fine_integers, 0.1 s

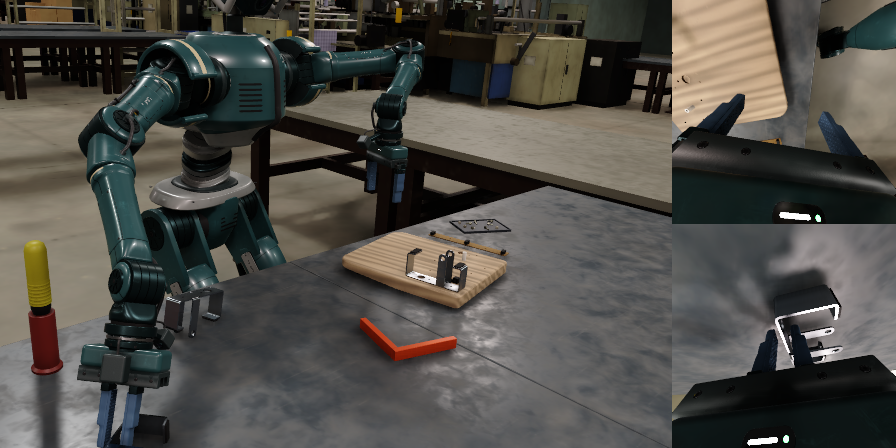R 449 -735 782, 20 -42 -89, 90 43 0, 20. L 364 172 913, 0 -1 -100, -88 47 0, 104. Base. Camera 1056 -1209 1353, -48 81 -33, 85 53 5
44864,-73532,78214,14438,22931,-3536,1998,36411,17163,91285,16079,-26949,61,10379,0,0,0

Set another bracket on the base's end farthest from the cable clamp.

44934,-73593,78058,14429,22915,-3537,1998,36432,17156,91272,16079,-26947,60,10379,0,9,0
